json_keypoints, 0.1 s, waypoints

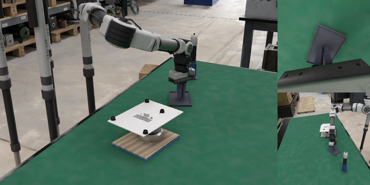R 644 118 23, 0 1 -100, -50 -87 0, 6. Base. Camera 1153 -1236 670, -43 81 -40, 88 47 -1
{"arm": {"points": [644.3, 117.5, 143.3, 650.7, 129.5, 23.4, 637.7, 106.8, 23.3]}, "base": [0.0, 0.0, 0.000]}

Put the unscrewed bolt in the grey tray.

{"arm": {"points": [645.2, 116.0, 135.6, 651.2, 127.2, 15.7, 638.8, 105.5, 15.6]}, "base": [-0.1, 0.4, -0.001]}
